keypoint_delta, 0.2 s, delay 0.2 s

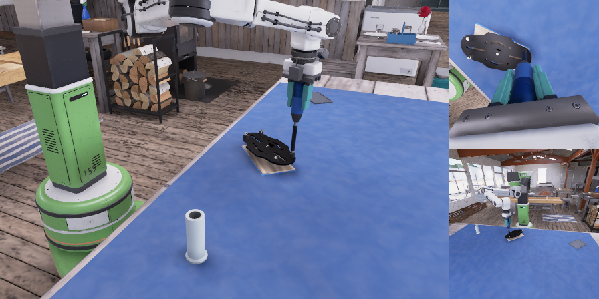R 214 344 963, -1 100 0, 77 1 -63, 34. Base. Camera 557, 0 46 89, 100 0 0

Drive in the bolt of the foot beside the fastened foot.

R498500499526501478473501522
